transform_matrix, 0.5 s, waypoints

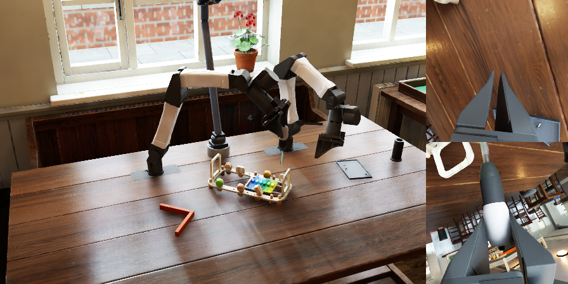R 358 115 239, 54 55 -64, -55 80 22, 34. L 298 308 81, 33 -34 -88, -71 52 -47, 10. Camera 1708 -642 952, -84 30 -44, 34 94 -1
right matrix: -0.636 -0.552 0.539 0.358 -0.233 0.804 0.548 0.115 -0.735 0.223 -0.640 0.239; gripper: 0.034
left matrix: -0.616 -0.713 0.334 0.298 -0.785 0.520 -0.338 0.308 0.067 -0.471 -0.880 0.081; gripper: 0.010

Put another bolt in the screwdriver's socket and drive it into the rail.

right matrix: -0.441 -0.789 0.428 0.364 -0.553 0.615 0.563 0.107 -0.707 0.011 -0.707 0.226; gripper: 0.024
left matrix: -0.912 -0.347 0.218 0.298 -0.394 0.889 -0.234 0.348 -0.113 -0.300 -0.947 0.064
